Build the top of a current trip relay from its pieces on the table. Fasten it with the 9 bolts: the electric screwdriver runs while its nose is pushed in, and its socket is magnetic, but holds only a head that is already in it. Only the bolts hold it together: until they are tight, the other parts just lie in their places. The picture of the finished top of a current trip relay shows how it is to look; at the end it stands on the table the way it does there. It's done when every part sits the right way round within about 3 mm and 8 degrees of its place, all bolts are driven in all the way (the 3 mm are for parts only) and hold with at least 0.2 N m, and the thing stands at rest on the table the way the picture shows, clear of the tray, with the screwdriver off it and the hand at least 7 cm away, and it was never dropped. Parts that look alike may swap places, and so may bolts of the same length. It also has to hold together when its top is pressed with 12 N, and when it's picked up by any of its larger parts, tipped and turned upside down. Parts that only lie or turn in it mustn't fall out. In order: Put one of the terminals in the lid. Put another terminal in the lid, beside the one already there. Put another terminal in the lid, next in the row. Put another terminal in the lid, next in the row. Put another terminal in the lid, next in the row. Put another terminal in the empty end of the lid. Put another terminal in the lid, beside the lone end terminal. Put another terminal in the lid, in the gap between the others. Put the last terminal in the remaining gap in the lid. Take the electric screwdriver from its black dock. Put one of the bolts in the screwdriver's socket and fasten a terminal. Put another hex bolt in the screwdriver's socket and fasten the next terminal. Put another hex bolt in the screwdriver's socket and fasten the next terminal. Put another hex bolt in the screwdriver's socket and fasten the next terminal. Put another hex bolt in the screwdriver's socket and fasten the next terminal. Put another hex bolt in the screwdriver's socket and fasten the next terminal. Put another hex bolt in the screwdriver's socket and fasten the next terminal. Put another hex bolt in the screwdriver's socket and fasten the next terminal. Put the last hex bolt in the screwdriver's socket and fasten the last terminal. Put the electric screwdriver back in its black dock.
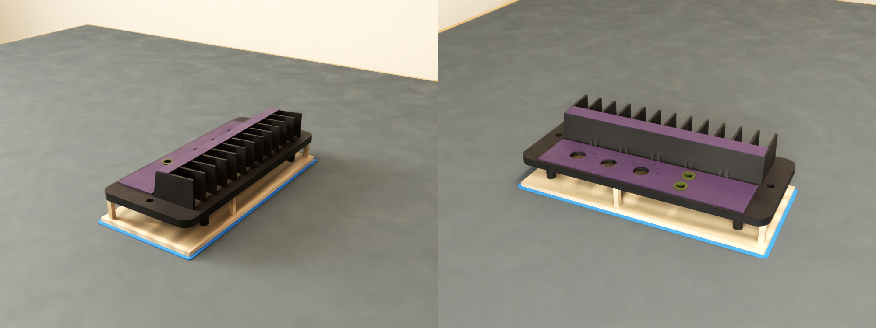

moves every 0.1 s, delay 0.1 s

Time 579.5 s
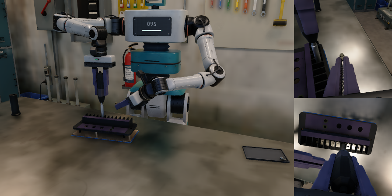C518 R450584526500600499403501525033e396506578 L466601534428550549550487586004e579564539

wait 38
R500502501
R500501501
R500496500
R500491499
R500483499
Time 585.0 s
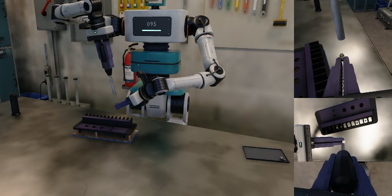C518 R459555534519598506422512562033e394496584 L466601534429550549550487586004e579564539

hold
hold
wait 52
R500500500
R500503500499500501500
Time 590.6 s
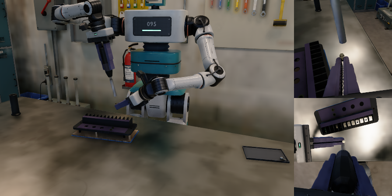C518 R459556534520598506423512562033e393497584 L466601534429550549550487586004e579564539

R500507499
R501510499498500501500
R501511500
R501509501
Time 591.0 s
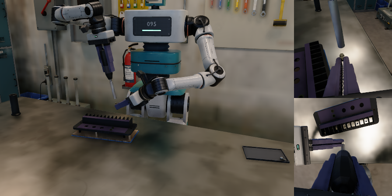C518 R459560534518598503422512562033e393498584 L466601534429550549550487586004e579564539

R500506500
R501504500 L500499500
R501502500
R501501500
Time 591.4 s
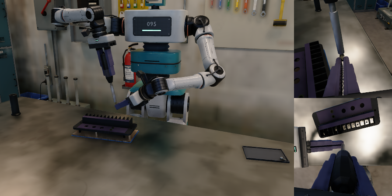C518 R459563534518598503422512562033e393500584 L466601534428550549550487586004e579564539

R500501500
hold
hold
R501499501
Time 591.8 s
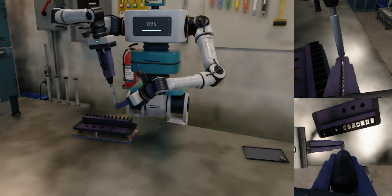C518 R459564534519598503422513562033e393500584 L466601534429550549550487586004e579564539

R501500501499500501500
R500501502
R499501501500500500500 L500499500
R498501499
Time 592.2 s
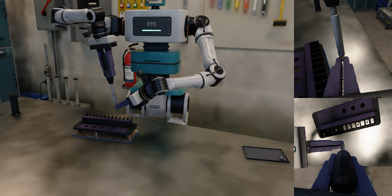C518 R460564534518598502422513562033e393500584 L466601534429550549550487586004e579564539

R499500498
R501500498
R503500499
R503500500
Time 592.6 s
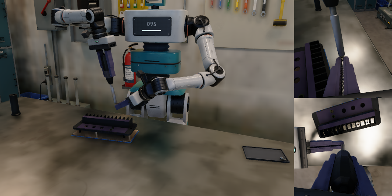C518 R460564534518598504422512562033e393500583 L466601534429551549549487586004e579564539

R501501501
R500501502
hold
R500502501
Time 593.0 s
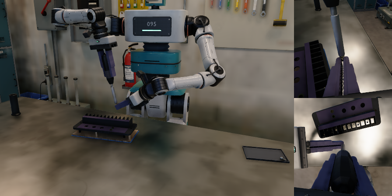C518 R460564534518598503422512562033e393500584 L466601534429551549550487586004e579564539

R500502500499492499500
R500502500496477499500
R500501500494467499500e500502500
R500501501494465499500
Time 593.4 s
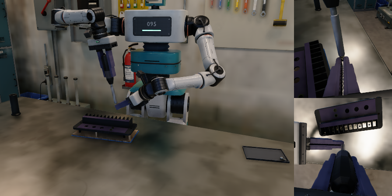C518 R460565534518598503411515542033e393501584 L466601534429551549550487586004e579564539

R500501500493465499500
R500502500493464499500
R500502500494464498500
R500501500494464498500
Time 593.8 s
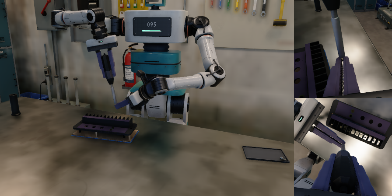C518 R459565534518598503402518488033e393503584 L466601534429550549550487586004e579564539

R500500500495472499500
R500500500497487499500
hold
hold
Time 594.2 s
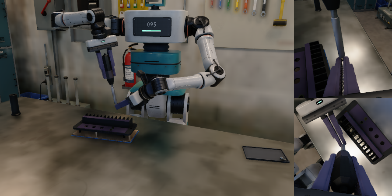C518 R459565534518598503412517456033e393504584 L466601534429550549550487586004e579564539

R501500500
hold
hold
L500500500500500500514
L500500500500500500506
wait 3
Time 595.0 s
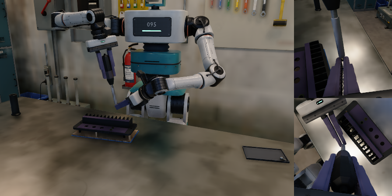C518 R459565534518598503412518456033e393504584 L466601534429550549550487586018e579564539

R499496500 L503499499
R498493500e500494501 L506497497
R495491499501504502500 L515496492499500499500
R491491498502508504500 L526497486498500498500
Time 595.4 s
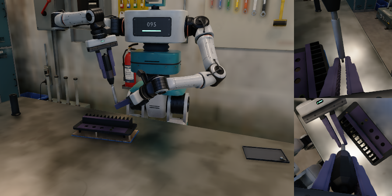C518 R459564534519598502412519457033e392503584 L467599533429550549550487586010e582563539

R490494495502514505500 L534498482496500496500
R486498493502520506500 L540502480494501494500
R483501492501525507500 L543504478493501493500
R483503491501527507500 L544504477492501492500
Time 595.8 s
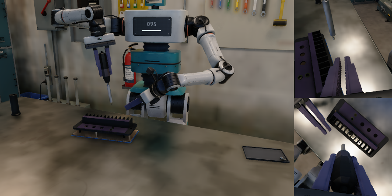C518 R453563532511599502402511482033e393500584 L484599525433559545549490587009e593558537

R485505491500525506500 L546505477492501492500
R487507493500523506500 L547505478492501492500
R490508494500517505500 L545505478492500491500
R494508496500510503500 L544506478493500491500
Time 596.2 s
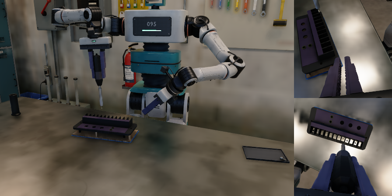C518 R447566528502600500402502519033e394500582 L504601515441572537549495587009e604551537

R498507498499505501500 L543507477493501492500
R500505500 L543505477492501492500
R500502501 L544504478492501491500
L545504479492501491500
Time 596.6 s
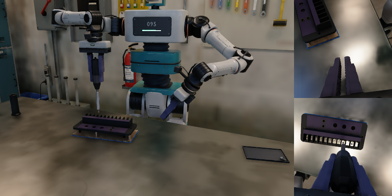C518 R446569527500600499403500526033e394501582 L524604505451583528549499587009e612545538

R500499500 L546505478493501491500
L547505477493501491500
L547504476492501491500
L547503476492501491500
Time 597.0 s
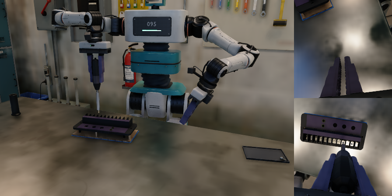C518 R446569527500600499403501526033e394501582 L545606494463591519551503586009e618540540

L546503477493501491500
L546503477493501491500
L546502477492501491500
L547502477492501491500
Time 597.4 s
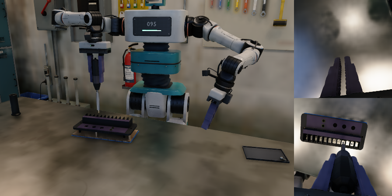C518 R446569527500600499403501525033e394501582 L565607484476597509553505585009e622536542

L546503478493501491500
L545504478493501491500
L545503477493501490500
L546502475493501490500
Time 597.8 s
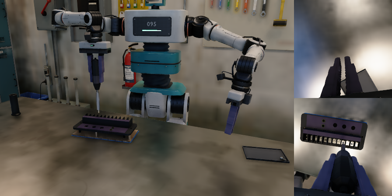C518 R446569527500600499403501525033e394501582 L586608474490599498555507583009e625534543

L545502476493501491500
L545502478493501491500
L546503479492501490500
L546504478492501490500
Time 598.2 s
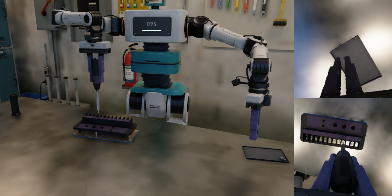C518 R446569527500600499403501525033e394501582 L606609464503599488558508581009e625532543

L544504479493501491500
L541504480494501492500
L532507484495501493500
L521510489497501495500
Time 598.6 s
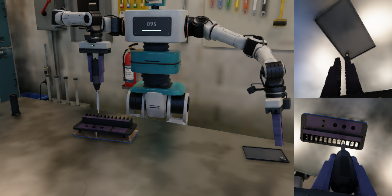C518 R446569527500600499403501525033e394501582 L626611455516596479560508580009e624533542

L512511494498500497500
L505509498
hold
L499501500
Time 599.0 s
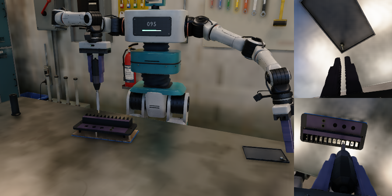C518 R446569527500600499403501525033e394501582 L630616453519595477560507579009e622534541

hold
hold
L500500500
hold
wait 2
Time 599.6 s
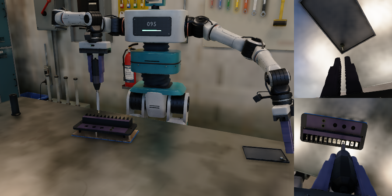C518 R446569527500600499403501525033e394501582 L630616452519595476560507579009e622534541

hold
hold
hold
hold
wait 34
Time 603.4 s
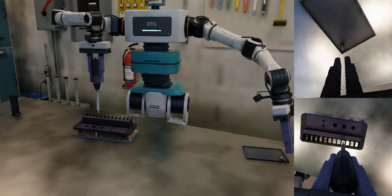C518 R446569527500600499403501525033e394501582 L630616452519595476560507579009e622534541

hold
hold
hold
hold
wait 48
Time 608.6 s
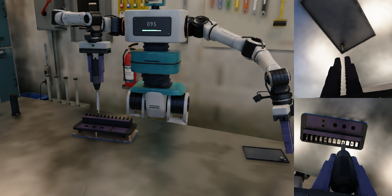C518 R446569527500600499403501525033e394501582 L630616452519595476560507579009e622534541

hold
L500500501500500501506
L497502502501501502500
L495505504503501505500
L492508507505501508500
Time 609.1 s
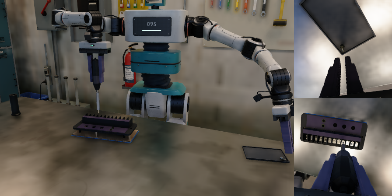C518 R446569527500600499403501525033e394501582 L629617453515596478561508579015e622535541

L491510508505501509500
L491512507504501507500
L494512504503501505500
L498510501
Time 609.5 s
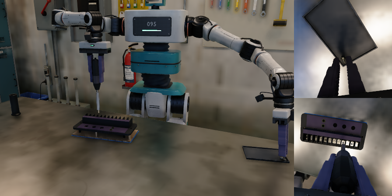C518 R446569527500600499403501525033e394501582 L625622456504599484561510579015e619537539

L500508499
L501505500
L500502500
hold
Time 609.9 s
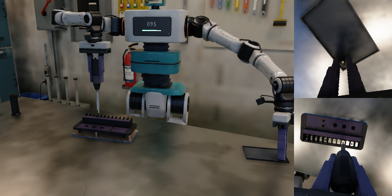C518 R446569527500600499403501525033e394501582 L625624456504599485561510579015e617538538

L500500500500500500485
hold
hold
hold
hold
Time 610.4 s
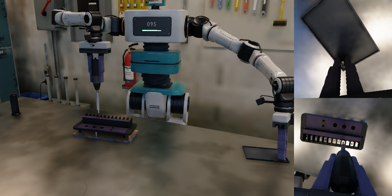C518 R446569527500600499403501525033e394501582 L625624456504599485561510579011e617538538

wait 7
L500499500
L500498500
L499496502
L496495504
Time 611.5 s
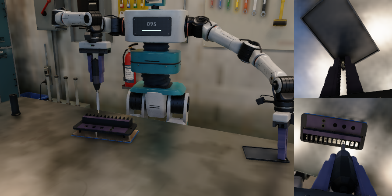C518 R446569527500600499403501525033e394501582 L625623456504599485561510579011e618537539

L495497507
L494499509
L495501508
L497504505
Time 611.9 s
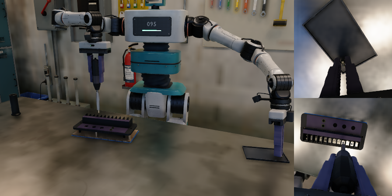C518 R446569527500600499403501525033e394501582 L622623459504599484561510578011e622537542

L498504502
L498503501
L500502500
L500501500
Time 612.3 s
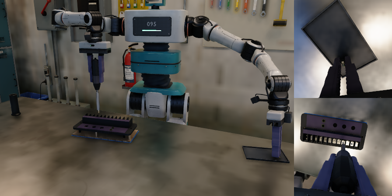C518 R446569527500600499403501525033e394501582 L622624460504599485561510579011e622537542

L500500500500500500515
L500500500500500500504
hold
L500500500
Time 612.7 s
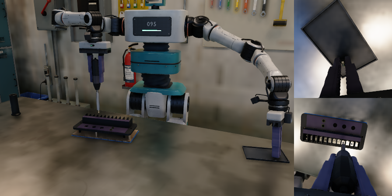C518 R446569527500600499403501525033e394501582 L622624460504599485561510578023e622537542

hold
hold
hold
hold
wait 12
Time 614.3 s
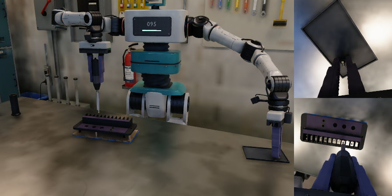C518 R446569527500600499403501525033e394501582 L622624460504599485561510579015e622537542

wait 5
L500499501
L500496501
L502493500500500499495
L504489498501500498500
L506487496502500497500
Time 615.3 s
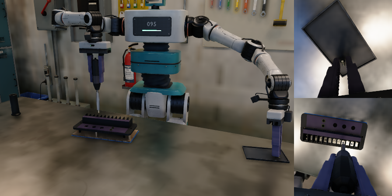C518 R446569527500600499403501525033e394501582 L623622460505599485561509579015e623536542

L508487493503500495505
L509489492504500494500
L507493494503500496500
L505496496501500497500
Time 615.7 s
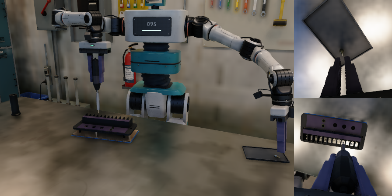C518 R446569527500600499403501525033e394501582 L626617457511599490562501579010e617534537

hold
hold
hold
hold
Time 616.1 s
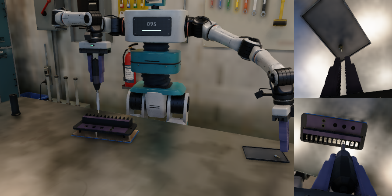C518 R446569527500600499403501525033e394501582 L627616456513599490562500579010e617534536

hold
hold
hold
hold
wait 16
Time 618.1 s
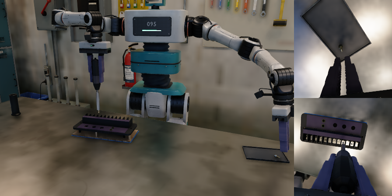C518 R446569527500600499403501525033e394501582 L627616456513599490562500579010e617534536

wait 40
R500500500 L500501500
R500503500 L499503501500499500500
R500506500e501499499 L497506502
R500510500 L496510502500499500500
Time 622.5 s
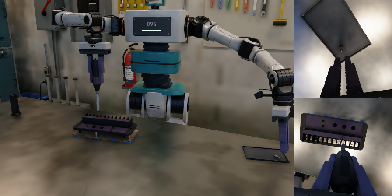C518 R446571527500600500403500526033e394501582 L626617457513599490561500579010e617535536

R501512501 L496513502500498500500
R501513501 L498513501
R500512500 L499510501
R500509500 L499508500
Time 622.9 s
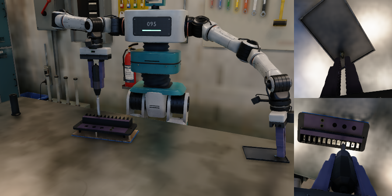C518 R446577527500600500403500525033e394504582 L625623457514599491560499580010e615537536

R500505500 L500506500
R500503500 L500504500
R500502500 L500502500
hold
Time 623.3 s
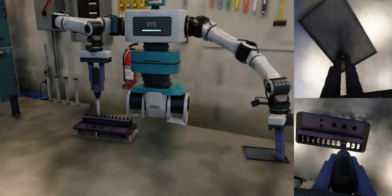C518 R446579527500600499403501525033e394505582 L625625457514599490560500580010e614538536

R499500499 L500500500500500500490
R499500500
hold
R500499500
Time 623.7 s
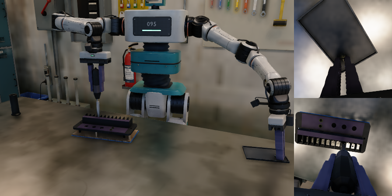C518 R446580527500600499403501525033e394505582 L625625457514599490560499580010e614538536

R501499499
R502500499
R503500500
R503500502
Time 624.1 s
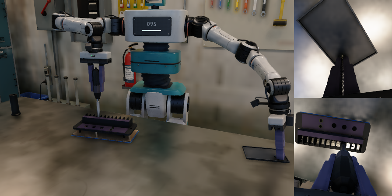C518 R446580527500600499403500526033e394505581 L625625457514599490560500580004e614538536

R501500503
R499500503
R497500502
R497500499
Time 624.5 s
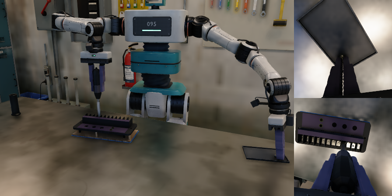C518 R446580528501600499403501525033e393505582 L625625457514599490560500580004e614538536

R498499497
R500498496
R502498498500500501500
R502499500
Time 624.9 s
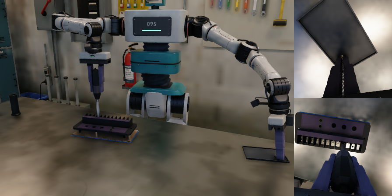C518 R446580527500600500403500526033e394505581 L625625457514599491560500580004e614538536

R501499502
R500500501
R499500500
hold
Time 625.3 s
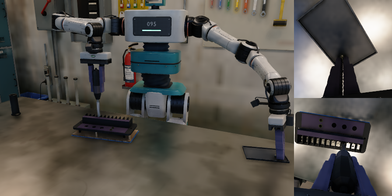C518 R446581527500600500403500525033e394506581 L625625457514599490560500580004e614538536

hold
hold
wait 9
R501500500 L500497500
R501501500 L499493501501500501500
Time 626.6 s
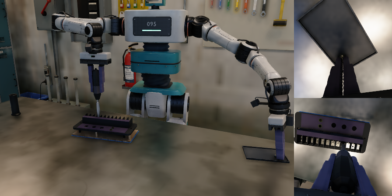C518 R446581527500600500403500526033e394506581 L625624457514599491560499580004e614538536

R500503500 L495488504
R500503500 L488485507502500502500
R500503501 L477487512504500503500
R500503501 L466491516506500505500
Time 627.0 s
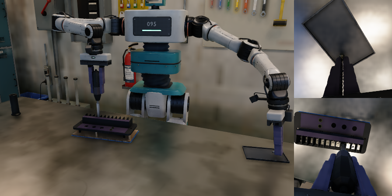C518 R446582527500600500403500525033e394506581 L621619460511599493560499580004e617535537

R500503501 L459495521508500506500
R500504501 L455497524508500507500
L454496524508500507500
L455495523508501507500
